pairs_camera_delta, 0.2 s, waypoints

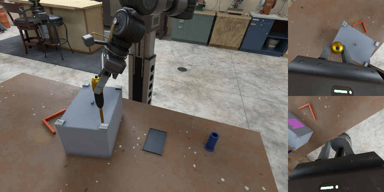R -584 -354 984, 8 91 41, -74 -22 63, 39. L -150 -32 543, -51 75 42, -21 -58 79, 34. Base. Camera 678, 5 -81 -58

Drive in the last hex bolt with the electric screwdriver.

R: position x=+0 y=+0 z=+0 | L: position x=+0 y=-1 z=+0 rotation rx=+0.0 ry=-0.1 rz=+0.1 grip=-34 | base forward=+0 left=+0 turn_left=+0.0
